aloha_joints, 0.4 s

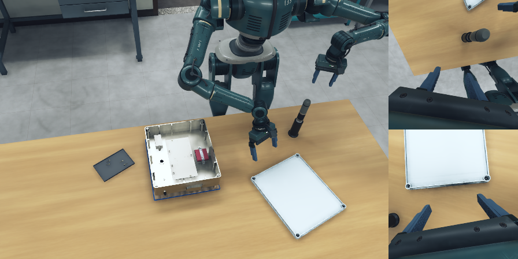R joints 61 28 -93 91 -135 57 -131, 502 -62 824, 37 19 -91, 44 -90 -1, 110. L joints 77 62 -77 134 87 -95 47, 324 215 1023, 0 0 -100, -42 -91 0, 60. Torso joints 461. Base. Camera 1215 -565 1978, -60 15 -79, 20 98 4
[1.351, 1.078, -1.349, 2.341, 1.518, -1.664, 0.815, 0.55, 1.073, 0.496, -1.622, 1.595, -2.353, 0.992, -2.292, 1.00, 0.461, 0.000, 0.000, 0.000]

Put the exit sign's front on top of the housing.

[1.351, 1.078, -1.349, 2.341, 1.518, -1.664, 0.816, 0.55, 1.159, 0.123, -1.575, 0.988, -1.986, 1.162, -2.551, 1.00, 0.461, 0.000, 0.000, 0.000]
